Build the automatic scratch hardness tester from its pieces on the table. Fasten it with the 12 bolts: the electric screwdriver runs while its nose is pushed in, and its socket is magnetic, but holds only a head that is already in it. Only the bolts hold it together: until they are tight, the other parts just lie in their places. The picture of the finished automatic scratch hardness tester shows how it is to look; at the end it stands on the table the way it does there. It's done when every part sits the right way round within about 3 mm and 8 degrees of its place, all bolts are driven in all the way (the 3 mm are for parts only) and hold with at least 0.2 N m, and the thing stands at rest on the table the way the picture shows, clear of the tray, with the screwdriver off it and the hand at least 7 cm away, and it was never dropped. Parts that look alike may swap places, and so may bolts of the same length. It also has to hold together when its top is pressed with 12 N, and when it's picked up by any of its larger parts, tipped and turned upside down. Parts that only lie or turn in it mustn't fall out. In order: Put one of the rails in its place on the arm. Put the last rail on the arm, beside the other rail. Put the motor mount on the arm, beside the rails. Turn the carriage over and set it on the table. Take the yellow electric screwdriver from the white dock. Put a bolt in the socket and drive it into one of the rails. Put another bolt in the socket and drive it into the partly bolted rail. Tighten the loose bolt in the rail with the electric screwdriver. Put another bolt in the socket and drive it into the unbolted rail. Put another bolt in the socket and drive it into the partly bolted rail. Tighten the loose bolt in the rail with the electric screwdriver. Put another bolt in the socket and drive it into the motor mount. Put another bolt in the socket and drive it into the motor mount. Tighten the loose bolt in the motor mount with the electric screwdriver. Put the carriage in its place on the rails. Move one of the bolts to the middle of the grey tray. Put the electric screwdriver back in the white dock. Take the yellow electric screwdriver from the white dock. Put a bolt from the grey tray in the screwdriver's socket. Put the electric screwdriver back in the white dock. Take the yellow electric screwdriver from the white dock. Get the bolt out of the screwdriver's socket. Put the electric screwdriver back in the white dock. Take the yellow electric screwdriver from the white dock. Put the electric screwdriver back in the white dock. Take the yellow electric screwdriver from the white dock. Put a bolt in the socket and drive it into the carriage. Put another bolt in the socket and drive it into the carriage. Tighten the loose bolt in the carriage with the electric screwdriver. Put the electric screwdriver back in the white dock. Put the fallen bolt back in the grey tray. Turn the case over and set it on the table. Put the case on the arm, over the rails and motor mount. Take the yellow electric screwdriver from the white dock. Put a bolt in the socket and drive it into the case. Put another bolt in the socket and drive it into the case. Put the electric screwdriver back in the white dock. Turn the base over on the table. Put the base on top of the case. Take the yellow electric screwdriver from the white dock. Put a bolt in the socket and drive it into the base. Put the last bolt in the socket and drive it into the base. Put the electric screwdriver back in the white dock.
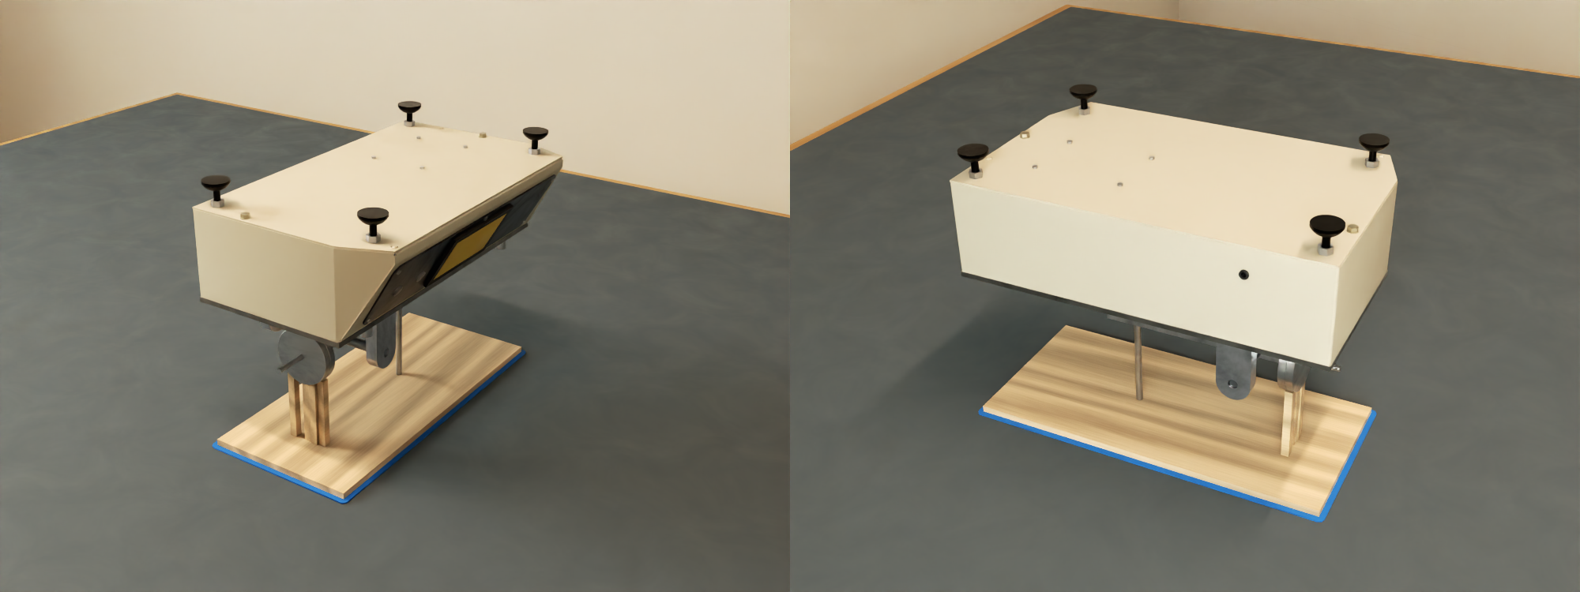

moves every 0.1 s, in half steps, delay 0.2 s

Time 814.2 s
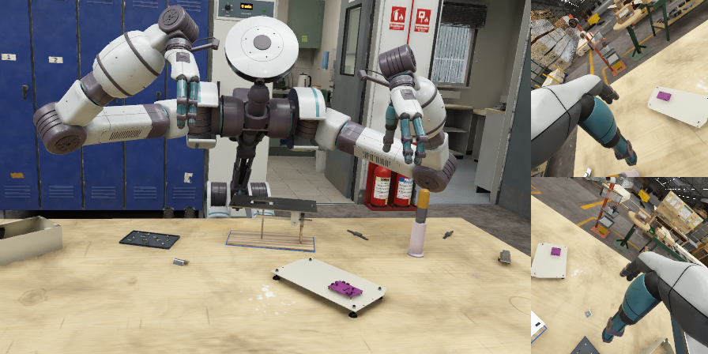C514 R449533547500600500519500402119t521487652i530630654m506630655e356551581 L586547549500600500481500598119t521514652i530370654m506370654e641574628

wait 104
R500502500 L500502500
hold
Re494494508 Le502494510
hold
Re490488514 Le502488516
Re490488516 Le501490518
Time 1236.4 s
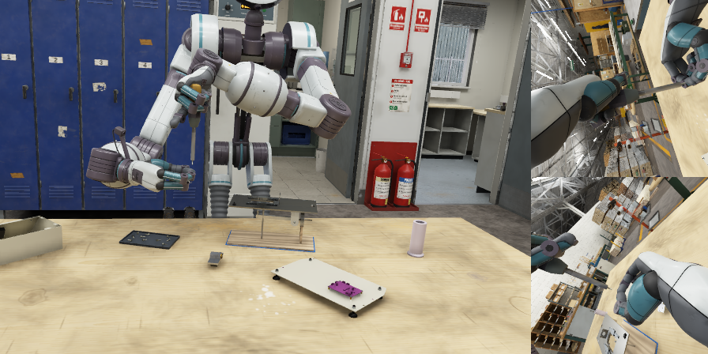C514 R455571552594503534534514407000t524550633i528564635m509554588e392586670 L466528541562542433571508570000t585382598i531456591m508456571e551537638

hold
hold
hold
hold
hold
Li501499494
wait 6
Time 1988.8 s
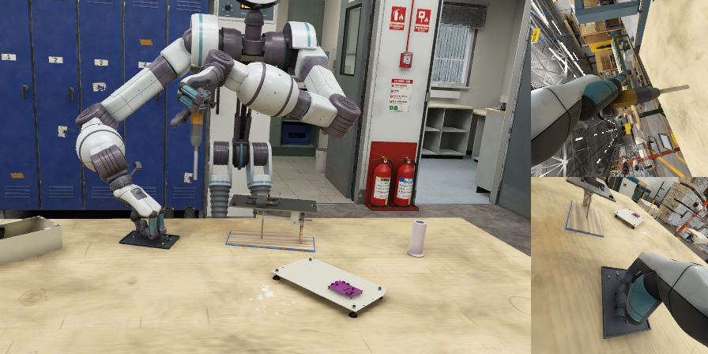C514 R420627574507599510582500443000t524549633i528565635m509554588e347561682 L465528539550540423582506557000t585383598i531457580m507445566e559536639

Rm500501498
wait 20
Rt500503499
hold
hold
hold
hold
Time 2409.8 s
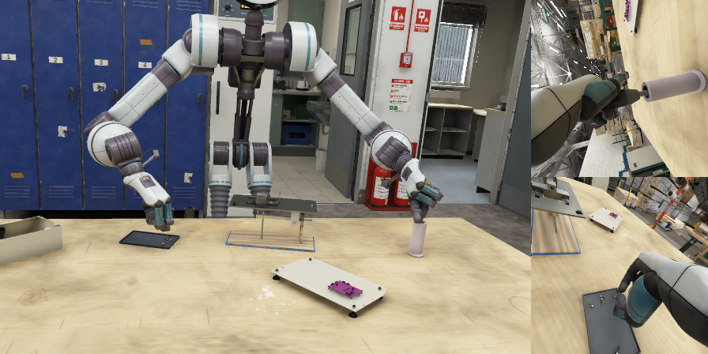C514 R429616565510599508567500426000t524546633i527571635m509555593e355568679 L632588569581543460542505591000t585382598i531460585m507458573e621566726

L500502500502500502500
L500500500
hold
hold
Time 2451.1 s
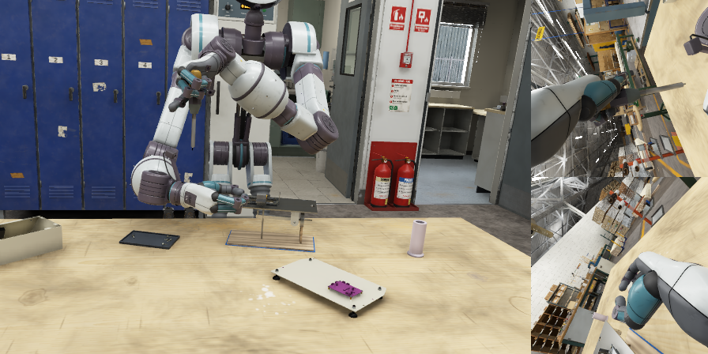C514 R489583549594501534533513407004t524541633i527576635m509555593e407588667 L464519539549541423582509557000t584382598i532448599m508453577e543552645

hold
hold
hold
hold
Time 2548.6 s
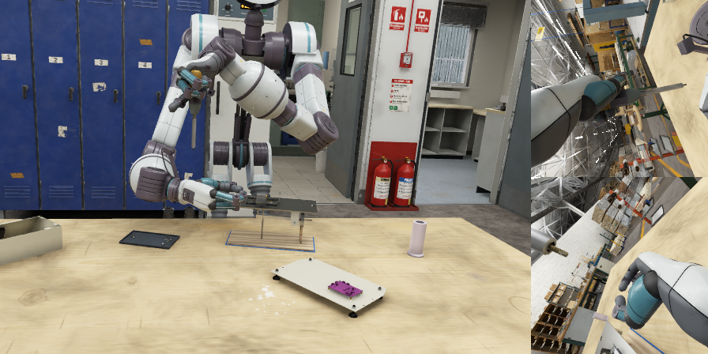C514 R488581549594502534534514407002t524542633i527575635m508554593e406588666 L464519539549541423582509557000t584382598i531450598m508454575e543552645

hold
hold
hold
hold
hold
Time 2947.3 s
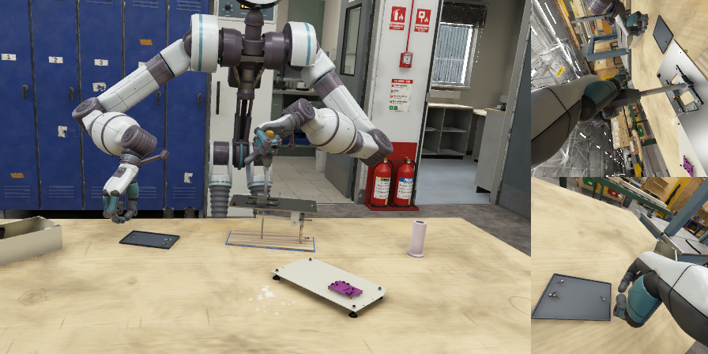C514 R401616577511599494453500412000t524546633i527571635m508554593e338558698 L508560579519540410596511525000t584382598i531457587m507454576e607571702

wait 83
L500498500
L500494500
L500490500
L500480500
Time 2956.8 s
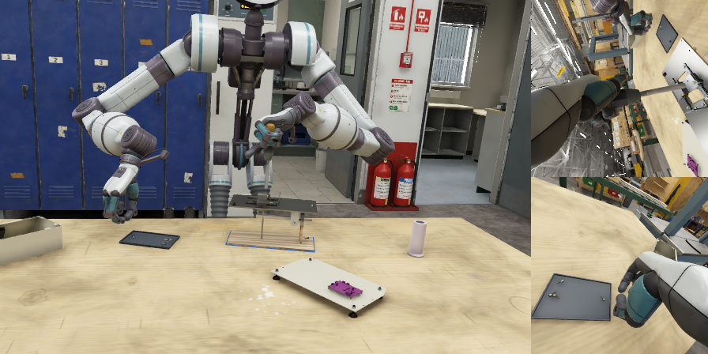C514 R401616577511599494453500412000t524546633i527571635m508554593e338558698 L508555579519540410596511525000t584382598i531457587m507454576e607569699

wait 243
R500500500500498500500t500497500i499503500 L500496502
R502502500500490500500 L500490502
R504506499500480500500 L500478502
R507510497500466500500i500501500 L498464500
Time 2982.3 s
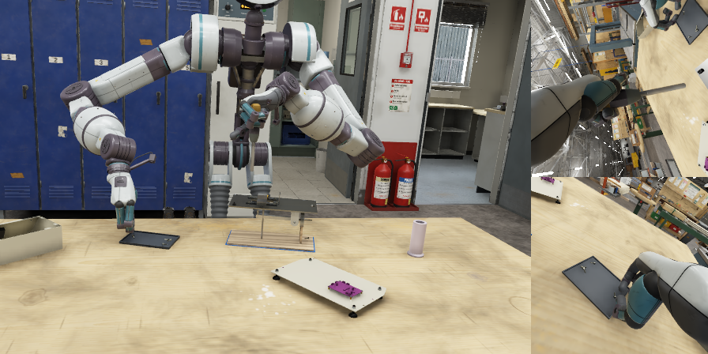C514 R406622575510599503521501402001t524543633i527574635m508554593e329542691 L496540567528541413593511534000t584382598i531457587m507454575e593568680

R502514500498488498500 L423472434500482500500
R502510500 L423470434500484500500
R500508500 L423470436500484500500
L427472437500484502500
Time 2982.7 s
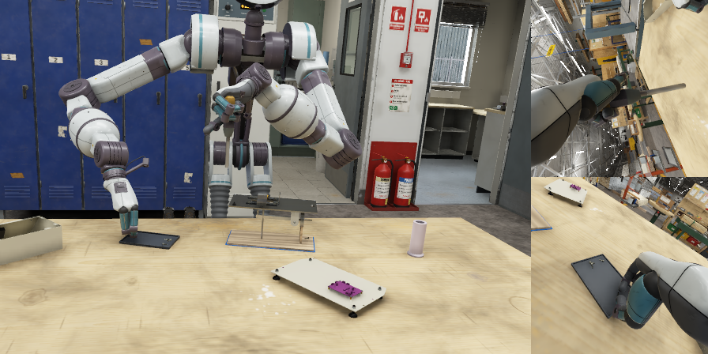C514 R407626575511599504536500407001t524543633i527574635m508554593e329540688 L481534553538540417588510546000t584382598i531457587m507454575e569567664

R503500496 L435476445500486502500
R505498493 L453482460500490500500
R508498489 L472488476
R509500487 L490494490
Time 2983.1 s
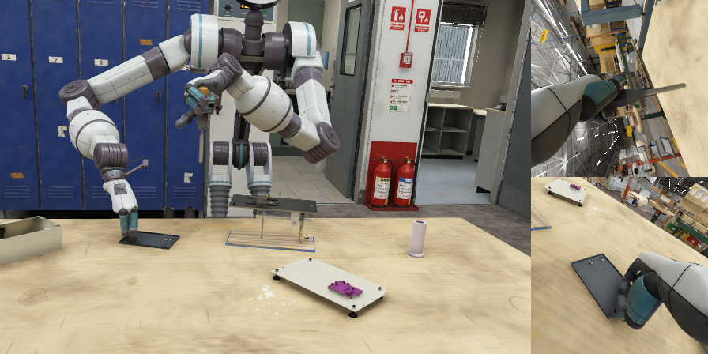C514 R407626574512599504535500406001t524543633i527574635m508554593e330541688 L467529540548540422582511556000t584382598i531457587m507454575e547561653

R509498487 L500498498500500502500
R506498491
R503498496
R500494500
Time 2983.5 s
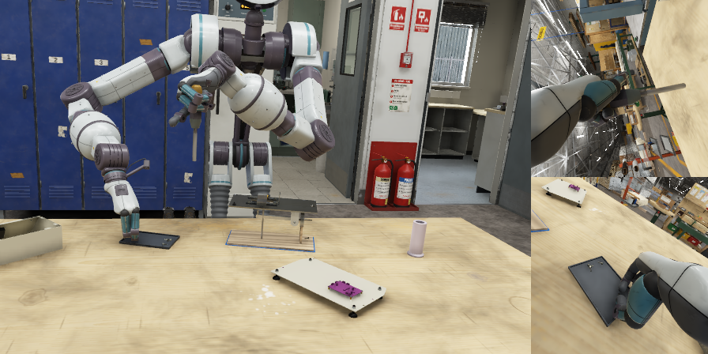C514 R409626571512599504535500406001t524543633i527574635m508554593e332543686 L465528538549540423581511557000t584382598i531457586m507454575e542559650

R500488500500496500500t500503500i500498500
R499482496500488500500t501502500m500500499
R498478489500478500500i500498499m500500497
R497476483500464500500t500501499m500500496
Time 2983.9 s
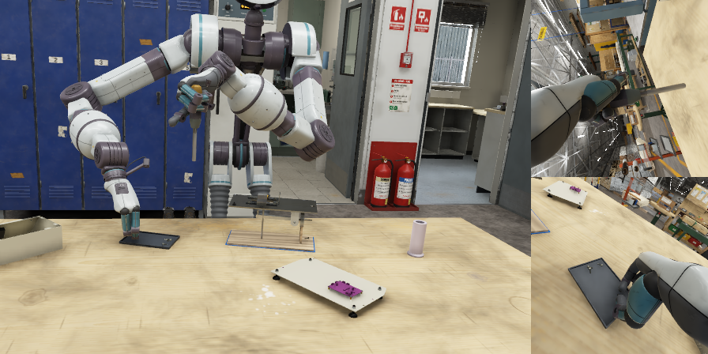C514 R409624571512599505537500407000t524544633i527573635m508554593e332543686 L464528538548540422582511557000t584382598i531457586m507454575e542559650

R498480481502452500500i500499499m500500496
R494482476502444500500t500501500m500500497
R496480477500442498500
R498480477500444498500m500500499
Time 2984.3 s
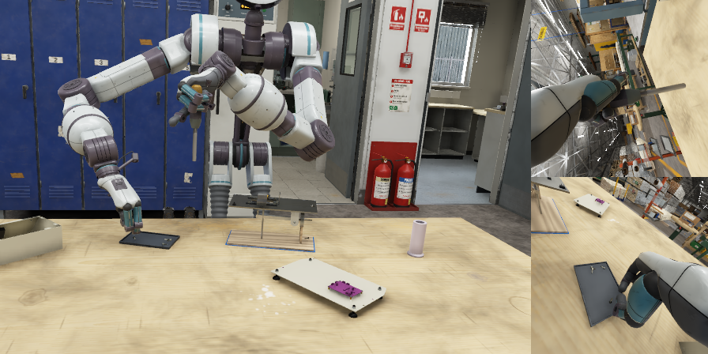C514 R408620568509599508562501422000t524545632i527572634m508554589e332539680 L464528538549540422582511557000t584382598i531457586m507454575e542559650

R498484481500452500500m500500499
R499488485502464500500
R498492491502478500500i500499500
hold
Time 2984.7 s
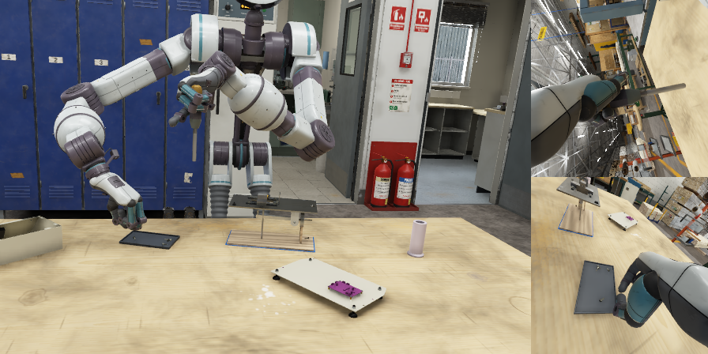C514 R407617564506599510587500450000t524546633i527571634m508554587e338542671 L464528538549540422582511557000t584382598i531457586m507454575e542559650

R500498500500498500500t500501500
hold
hold
Rt500500501i500500501m500499505
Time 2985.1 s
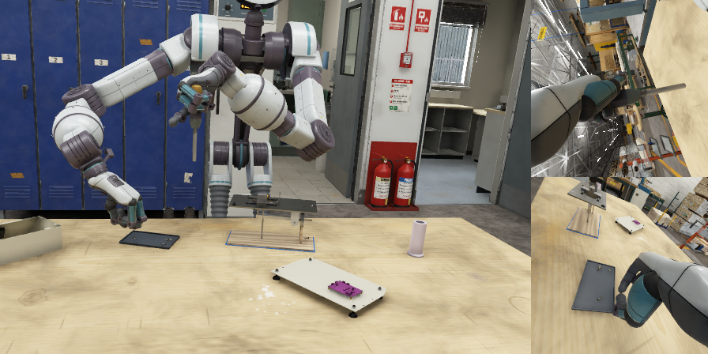C514 R407616563506599511590500456000t524546633i527571634m508554587e340543668 L464528538548540422582511557000t584382598i531457586m507454575e542559650

hold
hold
Rm500501502
Rm500501502
hold
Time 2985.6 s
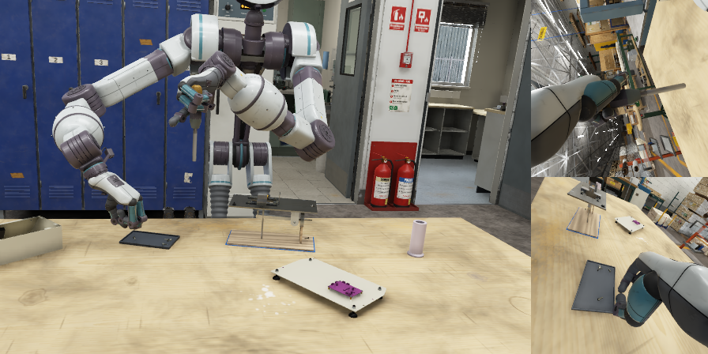C514 R407616563506599511590500456000t524546634i527571635m508554592e341543668 L464528538548540422582511557000t584382598i531457586m507454575e542559650

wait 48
R501504504t500497500i500503500
R502512511500498500500t500496500i499504500
R506524522
R510538532500498500500
R512544535500498500500
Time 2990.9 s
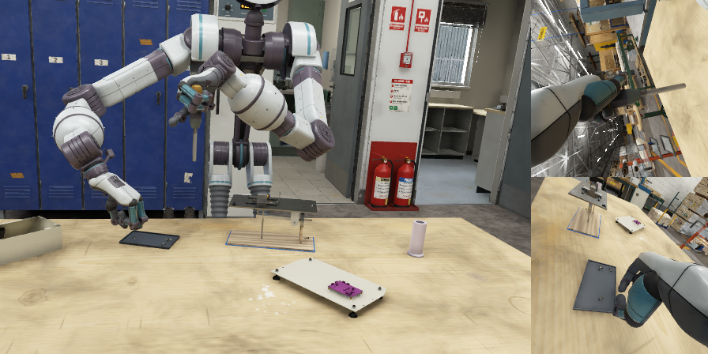C514 R408617564505599511590500456000t524544634i527573635m508554593e340543669 L464528538548540422582511557000t584382598i531457586m507454575e542559650

R509538526500498500500
R506526511
R501518504
R500510500
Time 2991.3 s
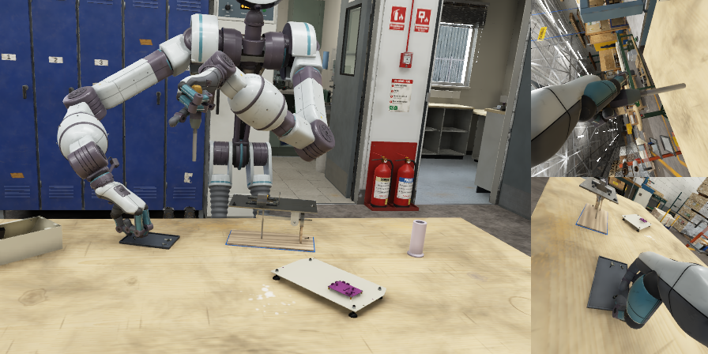C514 R410625570505599511590500457002t524542634i527575635m508554593e340545672 L464528538548540422582511557000t584382598i531457586m507454575e542559650

hold
R500502500t500499500
hold
hold
hold
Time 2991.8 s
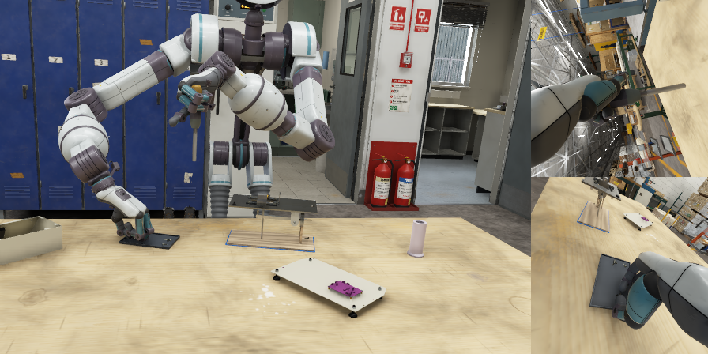C514 R410627571505599511591500458002t524542633i527575635m508554593e340546673 L464528538548540422582511557000t584382598i531457586m507454575e542559650

hold
Rt500499500
hold
Rt499498501
hold
Ri500501500
R500504500
hold
R500506500
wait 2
R498504502t500502501i500498501
Rt500505500i500495500
L498498500
Rt500504500i501495500
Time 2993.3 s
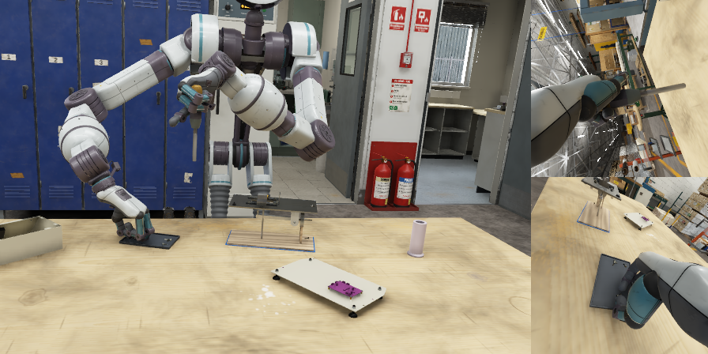C514 R410627571505599511591500457001t524543633i527574635m508554593e341547673 L464528538548540422582511557000t584382598i531457586m507454575e542559650

R500504500t500503500i501496500
Ri501496501
Rt500503500i500496500
R500504500t500503501
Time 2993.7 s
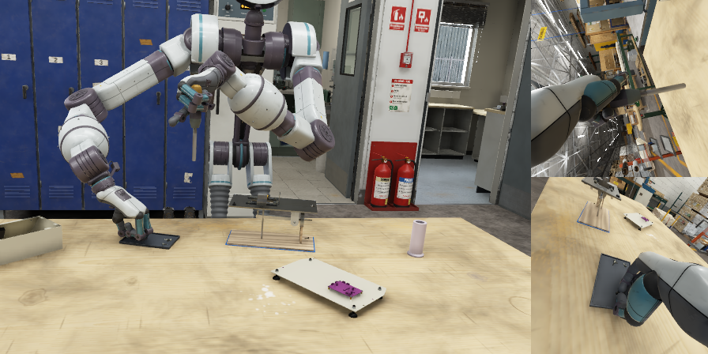C514 R410628571505599511591500458000t524548633i528568635m508554593e341547673 L464528538548540422582511557000t584382598i531457586m507454575e542559650

Rt500500501i499500500
Rt500500499i500498499m500500499
Rt501502498i501496498m500499496
hold
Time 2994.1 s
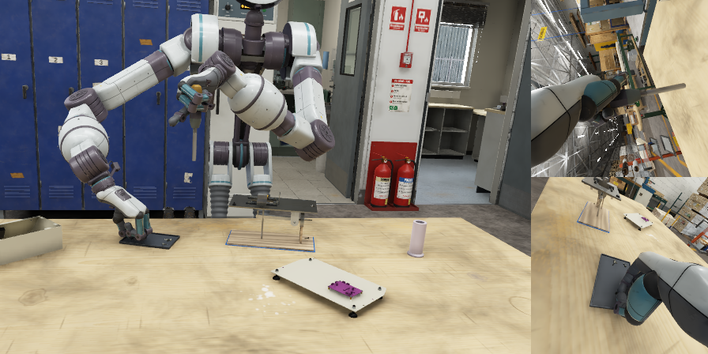C514 R410627571505599511591500458000t524550633i528566635m508554593e341547673 L464528538548540422582511557000t584382598i531457586m507454575e542559650

Rt500502499i500498499m500500496
Rm500500496e521542516
Rm500500496
Rm500500496
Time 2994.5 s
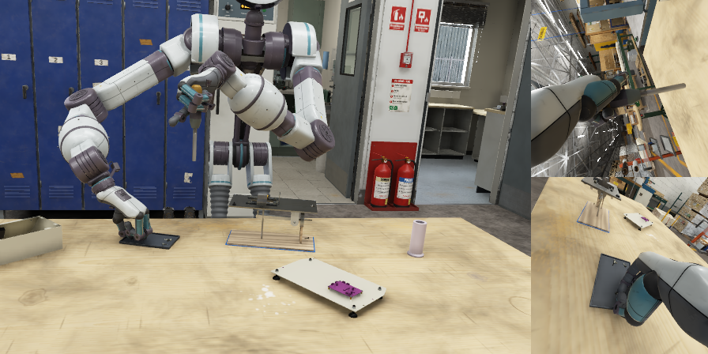C514 R410628570505599511591500458000t524549632i528565635m509554589e341547673 L464528538548540422582511557000t584382598i531457586m507454575e542559650

Rm500500497
Rm500501497
hold
hold
hold
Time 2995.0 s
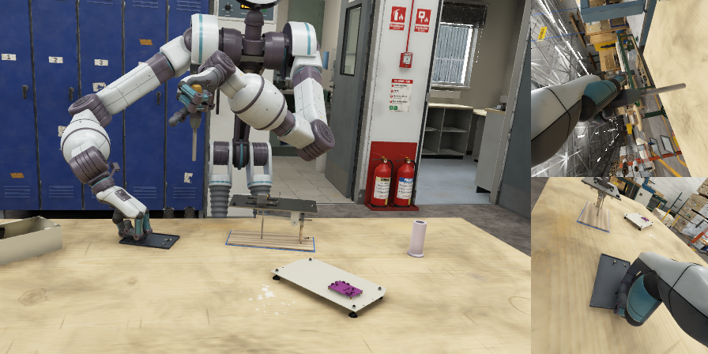C514 R410628571505599511591500458000t524549632i528565634m509554583e343552675 L464528538548540422582511557000t584382598i531457586m507454575e542559650

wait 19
Rt501502500
hold
hold
hold
hold
hold
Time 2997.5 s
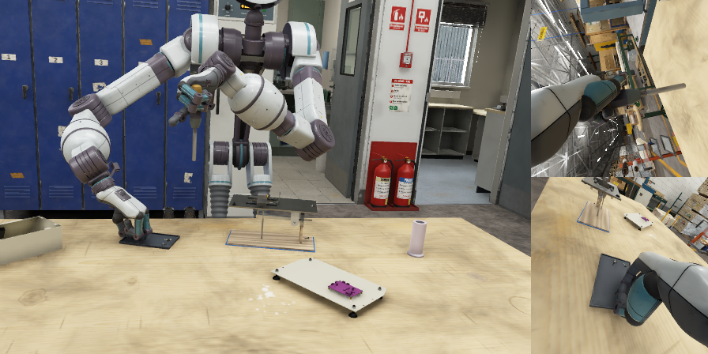C514 R410628571505599511591500458000t524549632i528565634m509555583e343552675 L464528538548540422582511557000t584382598i531457586m507454575e542559650

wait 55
R502496500
R504486501500502500500 L498498500
R509468498500514500500
R515454495500526500500t500502499 L498496502
R526446491507538497500
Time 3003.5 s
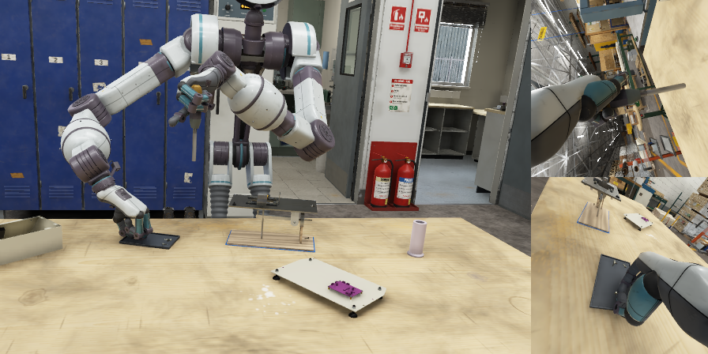C514 R410627571505599511590500457000t525549633i528566635m509555583e343551675 L464528538548540422582511557000t584382598i531457586m507454575e542559650

R536444484514544492500i501497499 L499498504
R539442475524542482500m500500499 L500500502
R543440470534536472500t500503498i501496498m500501498 L498500500
R547440470541530465500m500501497
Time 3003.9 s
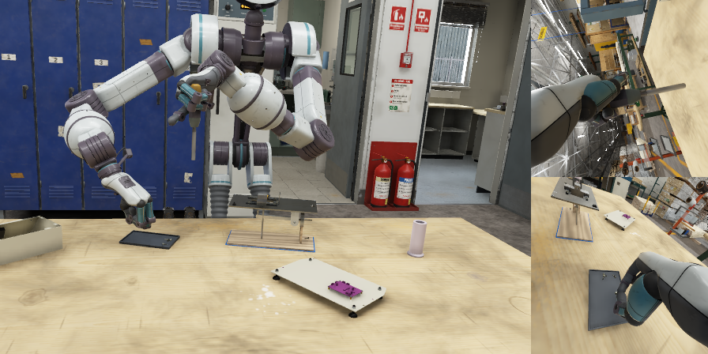C514 R415616569510598514577501436000t524549633i528566635m509555583e340548676 L464527539548540422582511557000t584382598i531457586m507454575e541559650

R552438471544526460500
R550438473543524457500m500500498
R548440475539524455500 L500498502
R545442476538524452500 L498498502
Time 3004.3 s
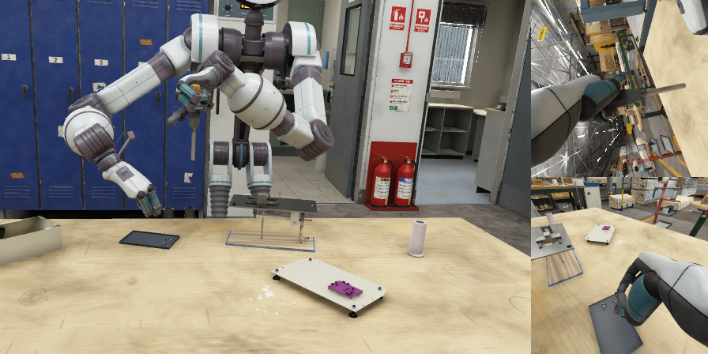C514 R427602563538585535560506420000t524549633i528565635m509556580e347551668 L464528538549540422582511557000t584382598i531457586m507454575e541559650

R547444477536524450500e532532492
R547444477533526447500 L496500501e508492491
R549444477531526447500 L498500502502500500500e516484489
R549446479528524448500 Le519478487
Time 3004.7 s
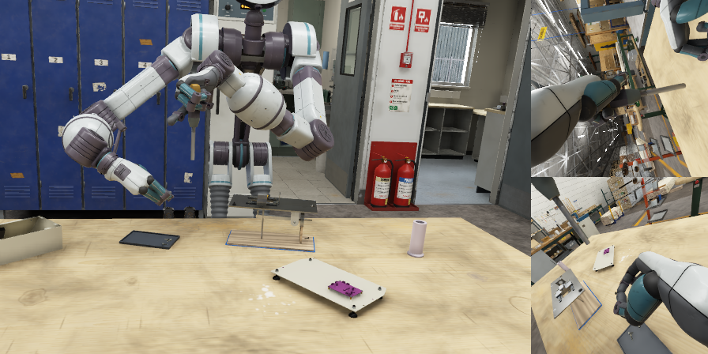C514 R438588558570555546549511413000t524549633i528565635m509556579e355557664 L463527538548540422582511557000t584382598i531457586m507454575e541559650

R549452481524522452500 L500498502e516480489
R539466487518518461500
R528476491512514472500 L498498500
R513488496505508485500
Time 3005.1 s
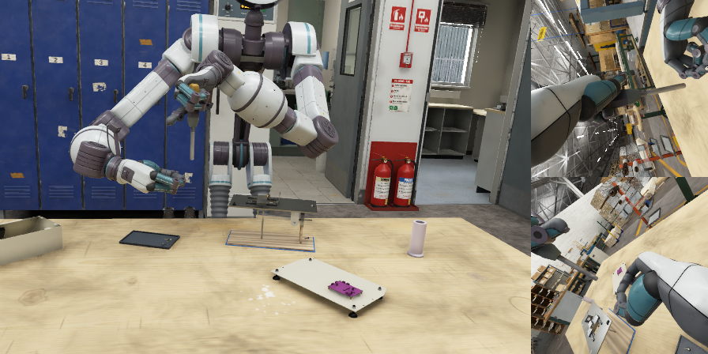C514 R449575553590516540538514409000t524549633i528565635m509556579e363566666 L463528539549540422582511557000t584382598i531457586m507454575e544556648

L498498502
hold
hold
hold
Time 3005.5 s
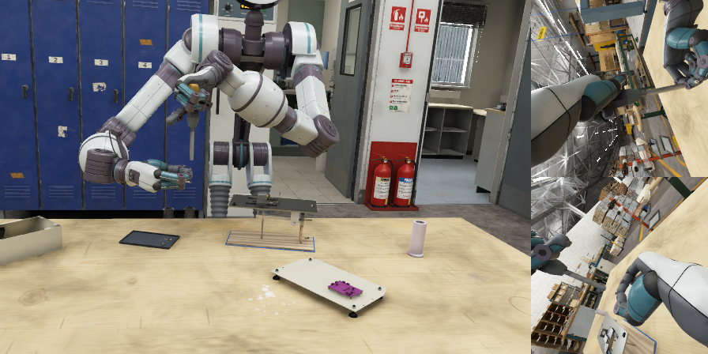C514 R453571552594502535534514407000t524549633i528565635m509556579e366571668 L462527539549540422582511557000t584382598i531457586m507454575e545555647

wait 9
Ri500497499
hold
hold
hold
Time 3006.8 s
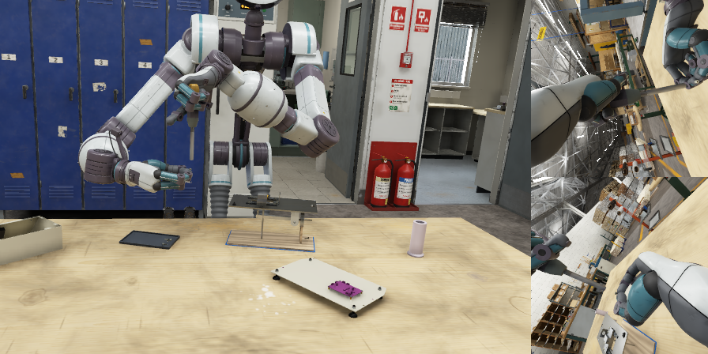C514 R453571552594502535534514407000t524549633i528565635m509556579e366571669 L463527539548540422582511557000t584382598i531457586m507454575e545555647

Rt501504498
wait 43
R500498500t502505498i501496498
R502494500t502508497i501494497
R502488500t502508496
R502482500i501493496
R502478500
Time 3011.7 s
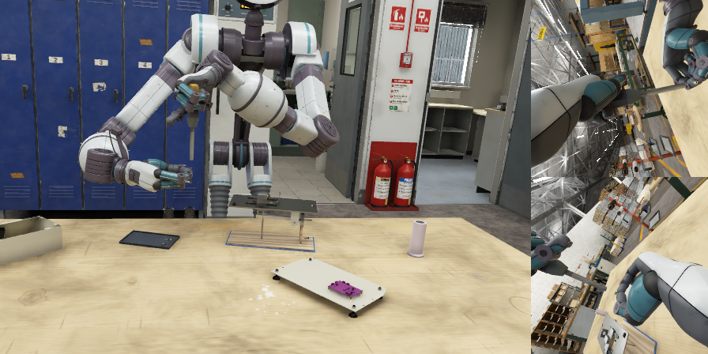C514 R453570552594502535534514407000t524549633i528565635m509556579e366571668 L463527539549540422582511557000t584382598i531457586m507454575e545555647

R502480502
R502482502
R502488500
R502492500
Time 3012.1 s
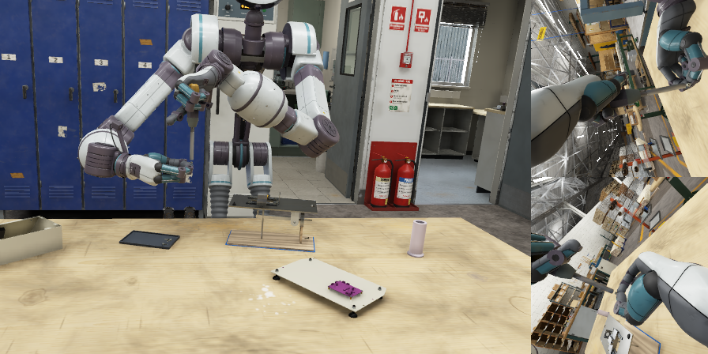C514 R453566552594502535534514407000t524549633i528565635m509556579e365570668 L463527539548540422582511557000t584382598i531457586m507454575e545555647

R500496500
R500494500
R500494500
hold
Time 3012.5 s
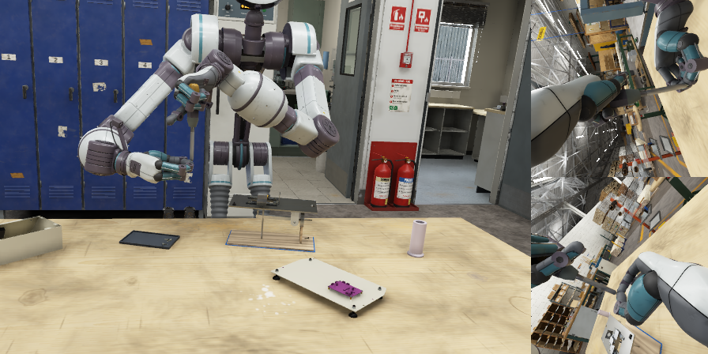C514 R453565552594502535534514407000t524549633i528565635m509556579e365569668 L463527539548541423582511557000t584382598i531457586m507454575e545555647

R498496502
R497498504
R499498504
R503498505
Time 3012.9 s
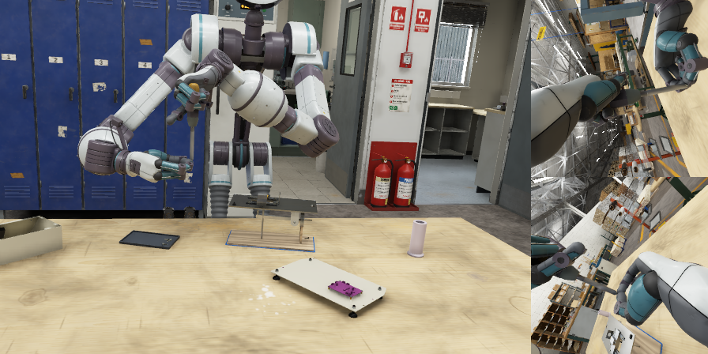C514 R453564552594502535534514407000t524549633i528565635m509556579e364569668 L463527539548541423582511557000t584382598i531457586m507454575e544555647

R504498503
R504498499 Li501500495
hold
R503498496
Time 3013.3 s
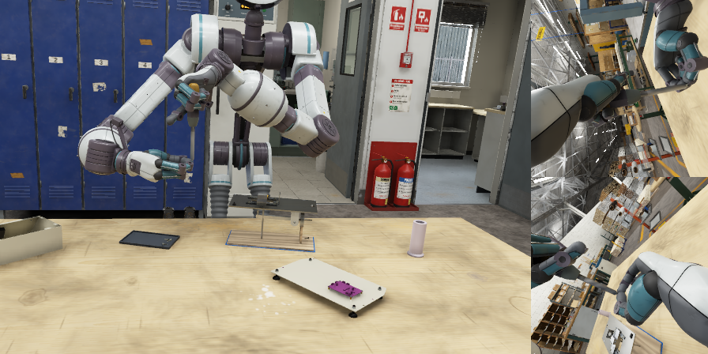C514 R453564553594502535534514407000t524549633i528565635m509556579e364569669 L463527539548541423582510557000t584382598i531457586m507454575e545555647

Li500499494
R500498498
Rt502508496 Lm500497495
R498496500
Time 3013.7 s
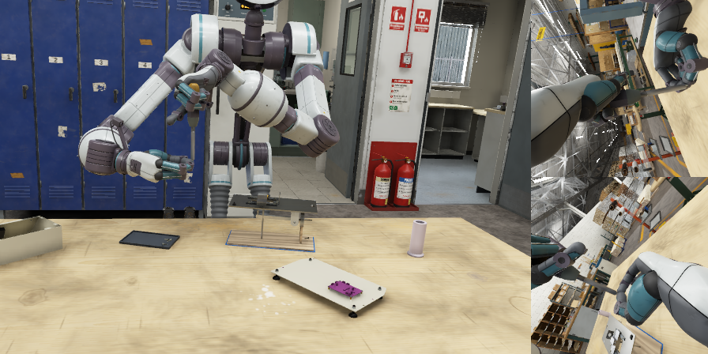C514 R454564552594502535534514407000t524549633i528565635m509556579e365569668 L463527539548541423582510557000t584382598i531457586m507454575e545555647

R498496502
R499496504
hold
R502496500
hold
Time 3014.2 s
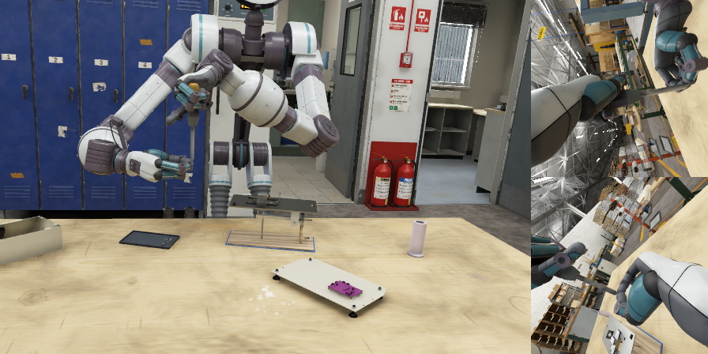C514 R453564552594502535534514407000t524549633i528565635m509556579e364569668 L462527539548541423582511557000t584382598i531457586m507454575e544555647

hold
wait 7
Rt502507496i501494497
R502498500500500492500t502505497i501496498
R502500498499500485500t502504498i501497499
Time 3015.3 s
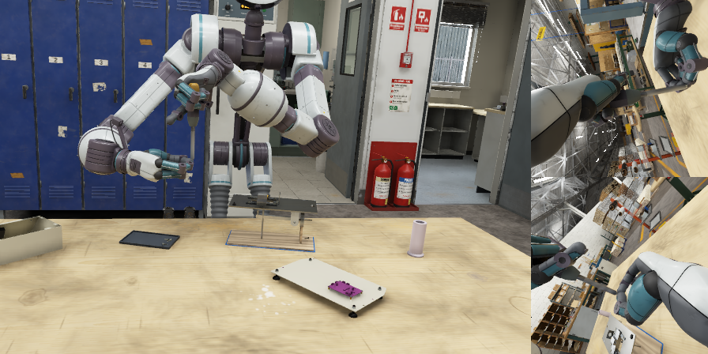C514 R453564552594502535534514407000t524549633i528565635m509556579e364569668 L463527539548541423582510557000t584382598i531457586m507454575e544555647

R504508499498500479500
R504512499496500477500t501503498i500498499m500500501
R504522501499500484500m500500502
R502526500500500492500t501502499i500499500m500500503
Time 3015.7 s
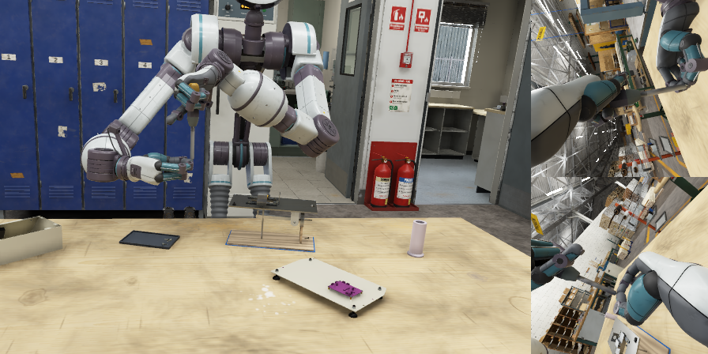C514 R454564552593491535535509407000t525549633i528564635m509556579e369573669 L462527539548541423582510557000t584382598i531457586m507454575e544555647

R500522502m500499503
R500518502500500498500m500499503
R500510502t500502499m500499503
hold
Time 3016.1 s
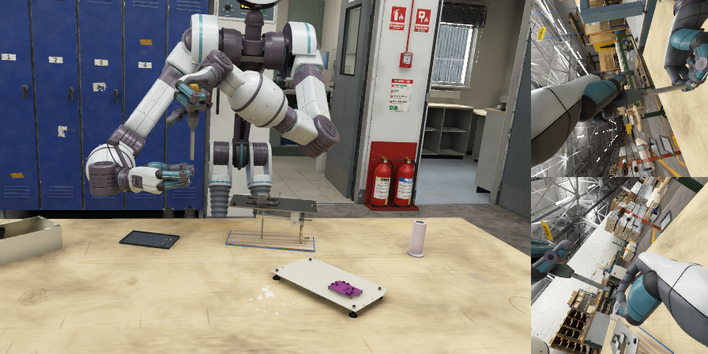C514 R454569552593486535536506407000t525549633i528565635m509555582e375577670 L463528539548541423582511557000t584382598i531457586m507454575e545555647

Rm500500502
hold
hold
Rm500500501
hold
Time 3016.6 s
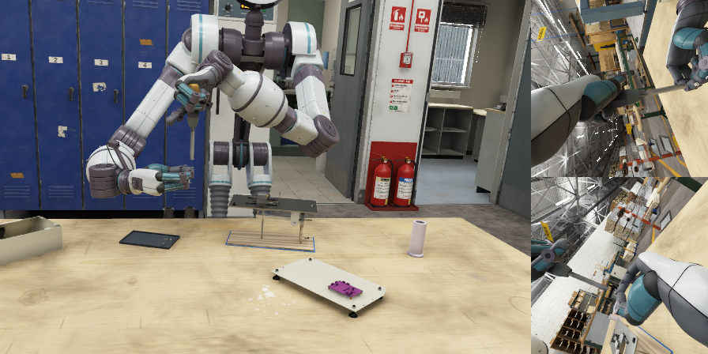C514 R454570552593486535536506407000t525549633i528565636m509554586e376578670 L463527539548540422582511557000t584382598i531457586m507454575e545555647

hold
R500500500
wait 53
Rt500503498i500499499m500500501
R500496500t500505497i500496498m500500499
R498492500t500508495i501493496m500501497
R498486500m500500496
R500482498t501509495m500500496e488492498
R500482498m500500496
R500484500
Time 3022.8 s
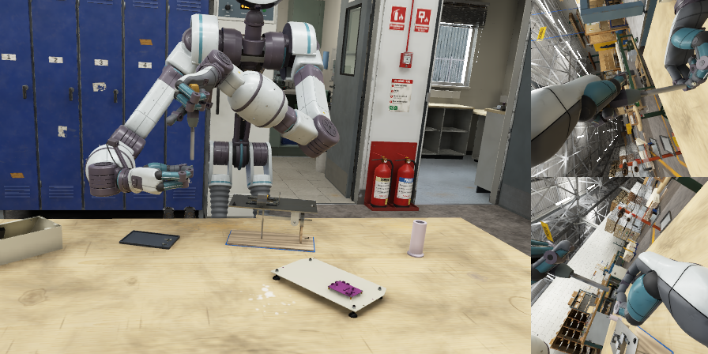C514 R454568552593486534536506407000t524549633i528564635m509555584e375578670 L463527539548540422582511557000t584382598i531457586m507454575e545555647

R502490502m500501498
R502494502
R500496502m500501499
R498494500
